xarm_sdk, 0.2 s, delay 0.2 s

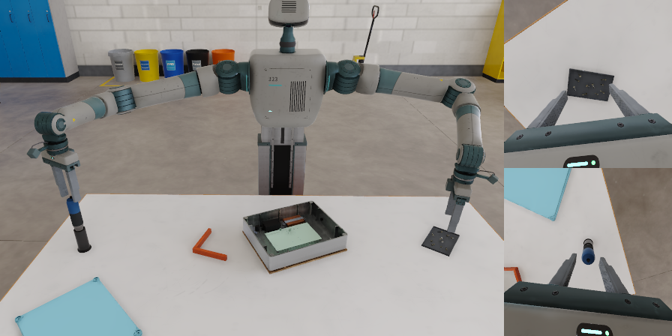R 519 -752 231, 0 0 -100, -50 -87 0, 56. L 460 584 96, 0 -2 -100, 94 -34 0, 104. Base. Camera 1604 -110 896, -89 -2 -46, -2 100 -1
right.set_servo_cartesian([519.4, -752.2, 230.7, -179.9, 0.3, -29.8])
right.set_gripper_position(373)
left.set_servo_cartesian([459.9, 583.9, 96.0, 179.8, 1.1, 70.0])
left.set_gripper_position(688)
base.move(0.0, 0.0, 0.0)

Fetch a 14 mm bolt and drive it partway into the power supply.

right.set_servo_cartesian([518.6, -752.7, 152.3, -179.9, 0.3, -29.8])
left.set_servo_cartesian([450.4, 585.3, 89.7, 177.1, 3.4, 38.0])
left.set_gripper_position(256)
